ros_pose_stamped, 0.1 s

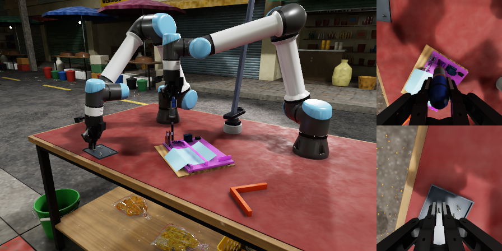R 625 -397 33, 6 -16 -98, -96 -29 -1, 10. L 371 -132 216, 0 -1 -100, -100 -2 0, 29. Camera 1262 600 482, -77 -55 -31, -58 81 0
right_pose: {position: {x: 0.6248, y: -0.3970, z: 0.0333}, orientation: {x: 0.800, y: -0.594, z: 0.072, w: 0.050}}
right_gripper: {position: 0.0101}
left_pose: {position: {x: 0.3706, y: -0.1316, z: 0.2160}, orientation: {x: 0.714, y: -0.701, z: 0.004, w: 0.002}}
left_gripper: {position: 0.0292}

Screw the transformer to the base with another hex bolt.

right_pose: {position: {x: 0.6247, y: -0.3977, z: 0.0297}, orientation: {x: 0.800, y: -0.594, z: 0.072, w: 0.050}}
left_pose: {position: {x: 0.3725, y: -0.1328, z: 0.2257}, orientation: {x: 0.712, y: -0.702, z: 0.003, w: 0.002}}
left_gripper: {position: 0.0000}
